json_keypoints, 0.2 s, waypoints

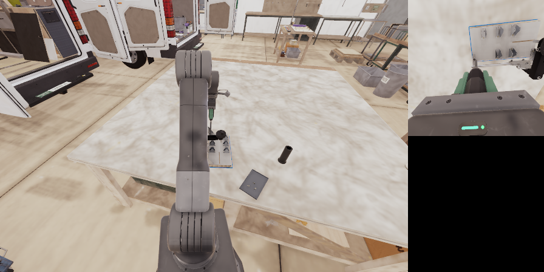R 681 -157 186, 0 -1 -100, -98 18 0, 32. Base. Camera -85 -12 736, 72 -10 -68, -13 -99 0
{"arm": {"points": [681.2, -155.9, 306.3, 707.1, -161.7, 186.4, 655.6, -152.4, 186.2]}, "base": [0.0, 0.0, 0.000]}

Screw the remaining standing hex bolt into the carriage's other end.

{"arm": {"points": [684.9, -156.6, 301.0, 695.0, -159.7, 181.0, 675.3, -156.1, 181.0]}, "base": [0.1, 0.2, 0.000]}
